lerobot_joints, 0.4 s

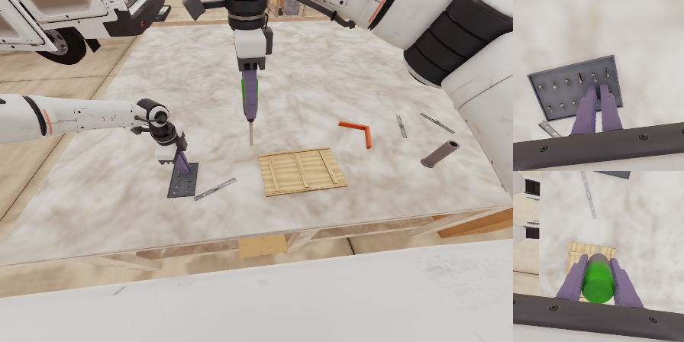R joints 100 9 -82 67 -85 103 -33, 520 -31 293, 0 0 -100, 100 3 0, 38. L joints 92 28 -124 70 -76 59 -57, 549 224 16, 0 0 -100, 100 -9 0, 9. Torso joints 363. Base. Camera 141 -8 560, 56 -6 -82, -11 -99 0
{"right_j1.pos": 99.9, "right_j2.pos": 9.4, "right_j3.pos": -81.6, "right_j4.pos": 67.3, "right_j5.pos": -84.6, "right_j6.pos": 103.0, "right_j7.pos": -32.6, "right_grip.pos": 30, "left_j1.pos": 91.8, "left_j2.pos": 27.7, "left_j3.pos": -124.4, "left_j4.pos": 70.4, "left_j5.pos": -75.6, "left_j6.pos": 59.3, "left_j7.pos": -56.6, "left_grip.pos": 7, "t1.pos": 362.5, "forward.pos": 0.0, "left.pos": 0.0, "turn_left.pos": 0.0}

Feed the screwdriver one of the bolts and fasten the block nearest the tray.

{"right_j1.pos": 100.0, "right_j2.pos": 9.4, "right_j3.pos": -81.5, "right_j4.pos": 67.3, "right_j5.pos": -84.5, "right_j6.pos": 103.1, "right_j7.pos": -32.6, "right_grip.pos": 22, "left_j1.pos": 91.7, "left_j2.pos": 27.7, "left_j3.pos": -124.4, "left_j4.pos": 70.4, "left_j5.pos": -75.7, "left_j6.pos": 59.1, "left_j7.pos": -56.6, "left_grip.pos": 0, "t1.pos": 362.7, "forward.pos": 0.0, "left.pos": 0.0, "turn_left.pos": 0.0}
